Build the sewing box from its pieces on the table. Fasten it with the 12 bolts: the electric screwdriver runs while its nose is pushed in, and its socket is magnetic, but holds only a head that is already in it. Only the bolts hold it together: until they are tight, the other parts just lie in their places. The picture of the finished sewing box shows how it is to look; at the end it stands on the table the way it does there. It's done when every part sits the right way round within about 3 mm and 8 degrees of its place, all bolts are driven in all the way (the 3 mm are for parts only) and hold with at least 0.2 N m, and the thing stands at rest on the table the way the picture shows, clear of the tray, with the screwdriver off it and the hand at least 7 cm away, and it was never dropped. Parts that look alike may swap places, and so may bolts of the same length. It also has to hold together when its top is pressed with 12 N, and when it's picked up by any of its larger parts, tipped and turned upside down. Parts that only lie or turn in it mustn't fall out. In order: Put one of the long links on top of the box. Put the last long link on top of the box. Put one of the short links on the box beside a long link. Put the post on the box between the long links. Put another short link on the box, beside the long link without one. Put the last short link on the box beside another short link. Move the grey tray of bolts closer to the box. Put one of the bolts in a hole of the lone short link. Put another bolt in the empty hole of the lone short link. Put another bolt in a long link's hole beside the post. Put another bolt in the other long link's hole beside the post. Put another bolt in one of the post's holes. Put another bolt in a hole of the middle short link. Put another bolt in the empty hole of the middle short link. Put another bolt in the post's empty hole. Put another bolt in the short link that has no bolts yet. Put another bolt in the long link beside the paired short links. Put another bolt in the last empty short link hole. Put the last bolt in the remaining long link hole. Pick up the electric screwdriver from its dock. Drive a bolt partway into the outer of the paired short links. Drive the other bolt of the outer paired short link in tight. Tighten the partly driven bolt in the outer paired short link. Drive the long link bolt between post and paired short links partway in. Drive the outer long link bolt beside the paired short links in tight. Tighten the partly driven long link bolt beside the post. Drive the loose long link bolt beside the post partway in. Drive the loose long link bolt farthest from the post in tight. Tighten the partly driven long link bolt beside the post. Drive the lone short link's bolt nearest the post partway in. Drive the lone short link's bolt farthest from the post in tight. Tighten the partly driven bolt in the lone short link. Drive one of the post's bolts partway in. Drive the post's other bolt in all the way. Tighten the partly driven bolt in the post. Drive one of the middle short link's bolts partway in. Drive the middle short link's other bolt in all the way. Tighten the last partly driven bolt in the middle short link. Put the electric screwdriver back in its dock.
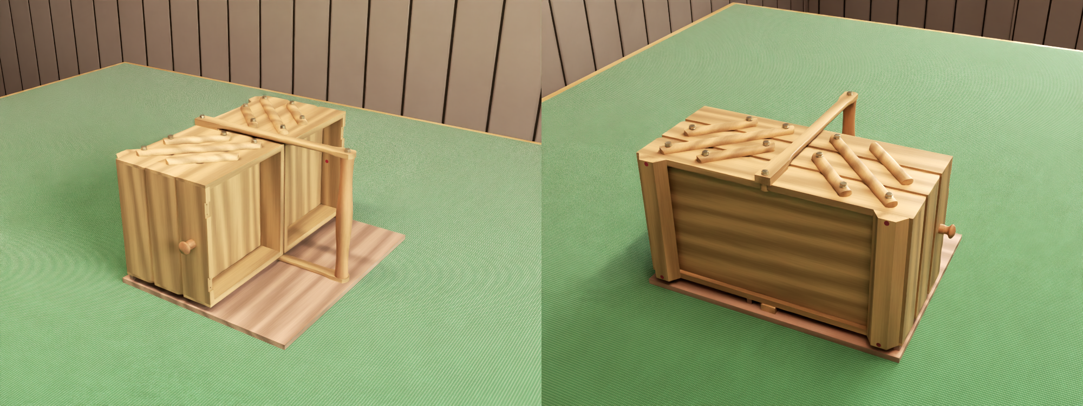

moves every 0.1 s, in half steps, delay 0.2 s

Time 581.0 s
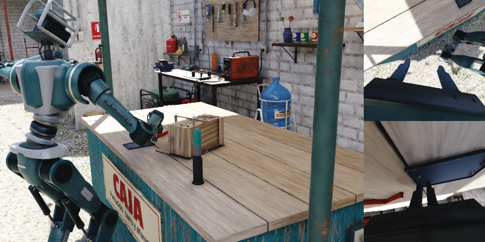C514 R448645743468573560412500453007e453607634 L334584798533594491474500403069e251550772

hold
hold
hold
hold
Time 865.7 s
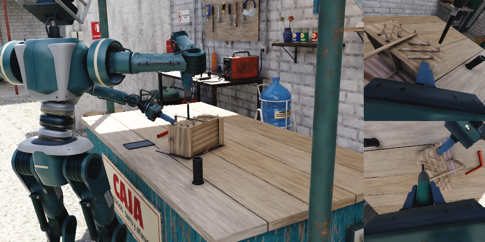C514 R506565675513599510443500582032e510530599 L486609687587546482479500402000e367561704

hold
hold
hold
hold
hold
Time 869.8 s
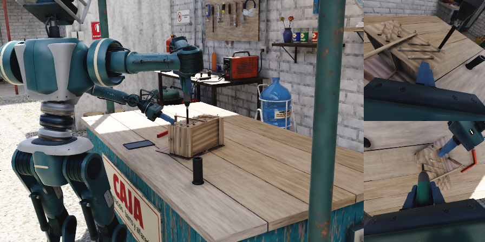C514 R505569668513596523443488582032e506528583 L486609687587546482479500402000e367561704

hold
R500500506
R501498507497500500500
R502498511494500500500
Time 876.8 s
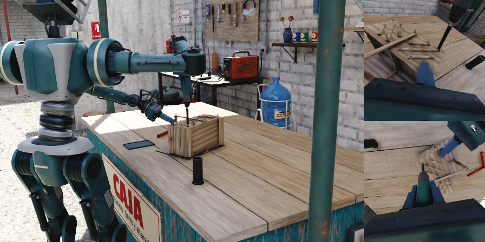C514 R505571674513599510443500582032e509531597 L486609687587546482479500402000e367561704

hold
hold
hold
hold
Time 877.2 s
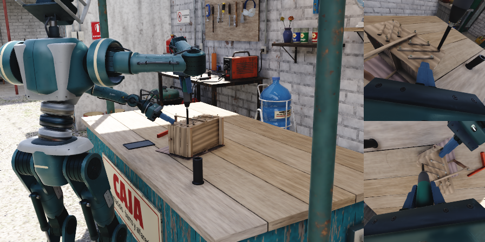C514 R505571674514599509443500582032e509531597 L486609687587546482479500402000e367561704

hold
R501510502
hold
hold
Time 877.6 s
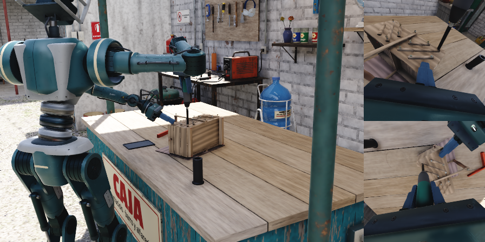C514 R505571674514599509443500582032e509531597 L486609687587546482479500402000e367561704

hold
R501510502
hold
hold
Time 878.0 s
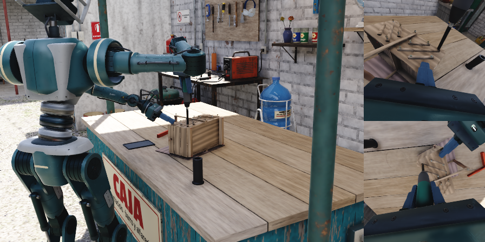C514 R505571674514599509443500582032e509531597 L486609687587546482479500402000e367561704

hold
hold
hold
R500510500
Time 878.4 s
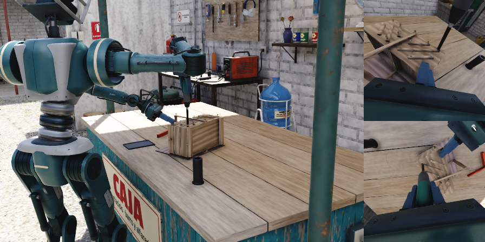C514 R505571674514599509443500582032e509531597 L486609687587546482479500402000e367561704

hold
hold
R503510500
hold
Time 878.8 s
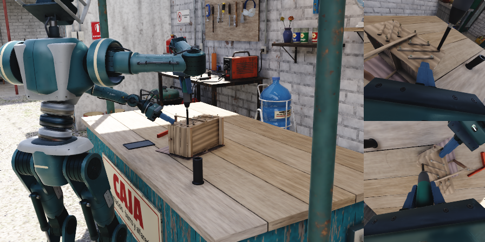C514 R504571674514599510443500582032e509531597 L486609687587546482479500402000e367561704

hold
hold
hold
hold
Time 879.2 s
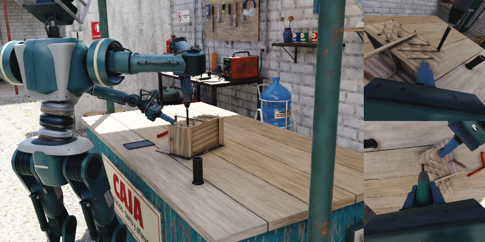C514 R505571674513599510443500582032e509531597 L486609687587546482479500402000e367561704

R501510502
hold
hold
hold
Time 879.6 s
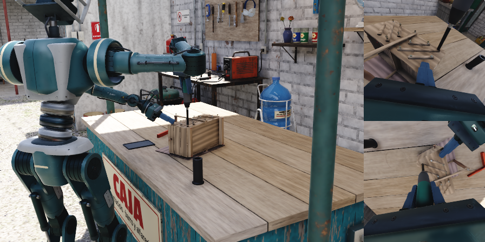C514 R505571674513599510443500582032e509531597 L486609687587546482479500402000e367561704

hold
hold
hold
hold
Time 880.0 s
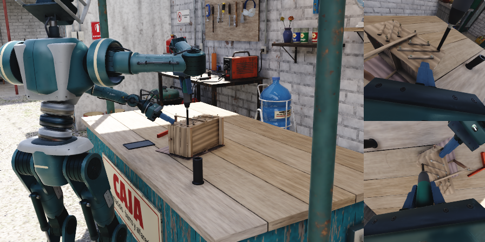C514 R505572674513599510443500582032e509531597 L486609687587546482479500402000e367561704

R501510502
hold
hold
hold
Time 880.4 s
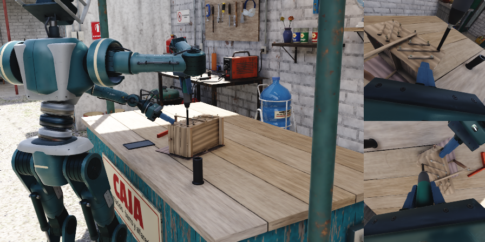C514 R505572674513599509443500582032e509531597 L486609687587546482479500402000e367561704

hold
hold
hold
hold
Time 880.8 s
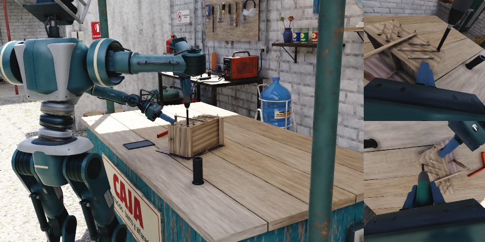C514 R505572674513599509443500582032e509531597 L486609687587546482479500402000e367561704

hold
hold
R503510500500500500500
hold
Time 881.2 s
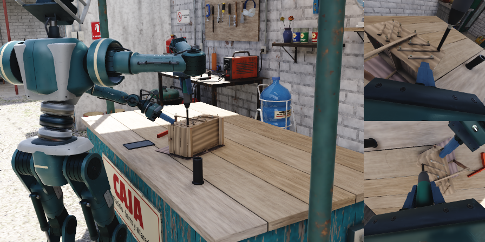C514 R505572674513599509443500582032e509531597 L486609687587546482479500402000e367561704

hold
hold
hold
hold
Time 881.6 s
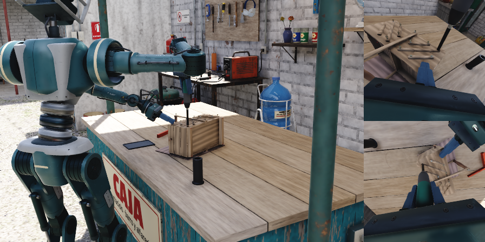C514 R505572674513599510443500582032e509531597 L486609687587546482479500402000e367561704

hold
hold
hold
hold
hold
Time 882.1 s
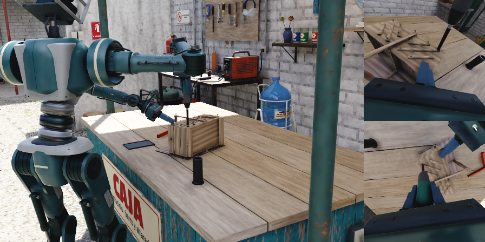C514 R505572674513599510443500582032e509531597 L486609687587546482479500402000e367561704

hold
hold
hold
R501510502
R501512502
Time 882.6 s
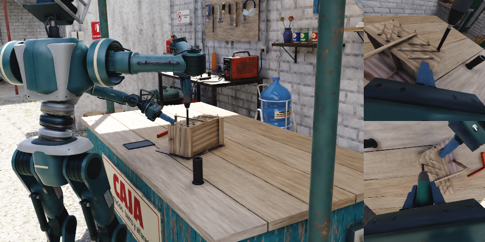C514 R505572674513599510443500582032e509531597 L486609687587546482479500402000e367561704

hold
hold
hold
hold
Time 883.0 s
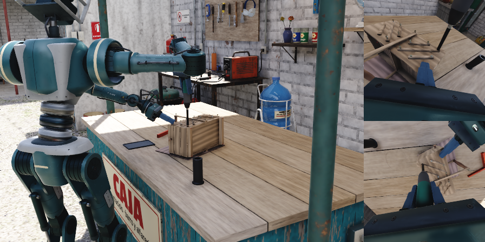C514 R505572674513599509443500582032e509532597 L486609687587546482479500402000e367561704

hold
hold
hold
hold
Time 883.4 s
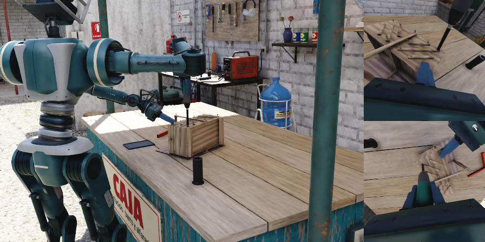C514 R505572674513599509443500582032e509532597 L486609687587546482479500402000e367561704

hold
hold
hold
R501506502
R503482500
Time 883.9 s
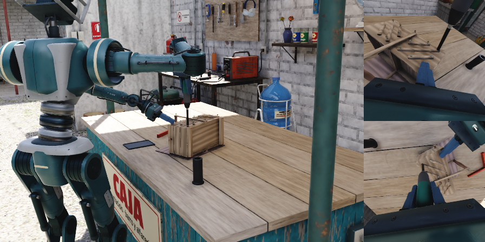C514 R505572674513599509443500582032e509532597 L486609687587546482479500402000e367561704

R503458500
R501456504
R499466514
R499484541e504496544
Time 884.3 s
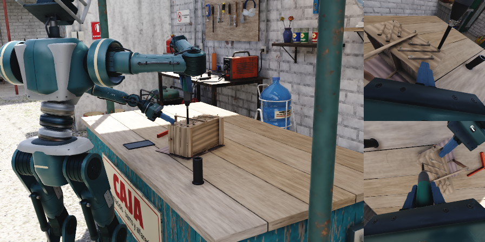C514 R505567674513599509443500582032e510531598 L486609687587546482479500402000e367561704

R500498567
R497504585
R497504590
R495502589
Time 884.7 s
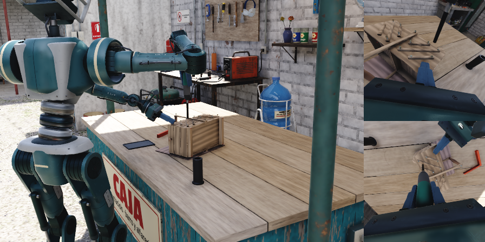C514 R505564684513599509443500582032e510531611 L486609687587546482479500402000e367561704

R496500578e488498571
R498500555
R499498535
R500500516
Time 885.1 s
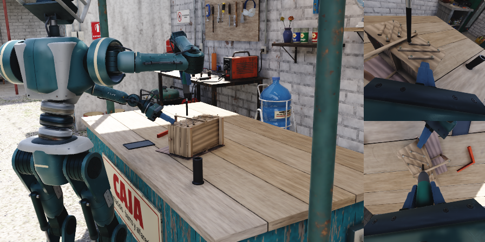C514 R504565701513599509443500582032e508532627 L486609687587546482479500402000e367561704

hold
hold
R500498500
hold
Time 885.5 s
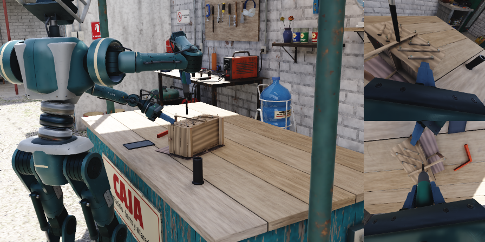C514 R504565704513599510443500582032e507532628 L486609687587546482479500402000e367561704

hold
hold
hold
hold
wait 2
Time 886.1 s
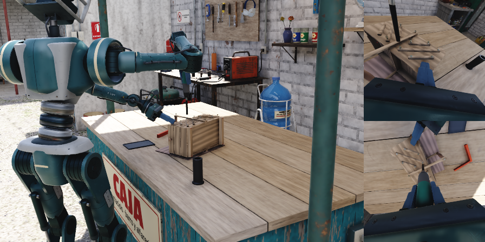C514 R504565704513599509443500582032e507532629 L486609687587546482479500402000e367561704

hold
hold
hold
hold
